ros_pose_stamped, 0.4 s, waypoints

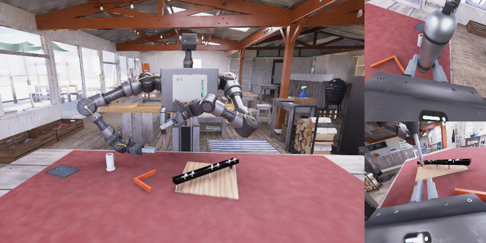R 273 -233 93, 34 94 -2, 94 -34 0, 11. L 295 -173 242, -8 -87 -48, -100 9 0, 35. Base. Camera 1359 -187 527, -96 11 -24, 11 99 0
right_pose: {position: {x: 0.2732, y: -0.2330, z: 0.0926}, orientation: {x: -0.587, y: -0.408, z: -0.572, w: 0.401}}
right_gripper: {position: 0.0114}
left_pose: {position: {x: 0.2948, y: -0.1733, z: 0.2420}, orientation: {x: 0.579, y: -0.636, z: 0.344, w: 0.377}}
left_gripper: {position: 0.0354}
base: {forward: 0.0000, left: 0.0000, turn_left: 0.000}

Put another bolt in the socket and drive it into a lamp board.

right_pose: {position: {x: 0.3573, y: -0.1028, z: 0.0999}, orientation: {x: -0.648, y: -0.453, z: -0.501, w: 0.351}}
left_pose: {position: {x: 0.3576, y: -0.0557, z: 0.2380}, orientation: {x: 0.579, y: -0.635, z: 0.345, w: 0.378}}
left_gripper: {position: 0.0005}
base: {forward: 0.0001, left: 0.0001, turn_left: 0.000}
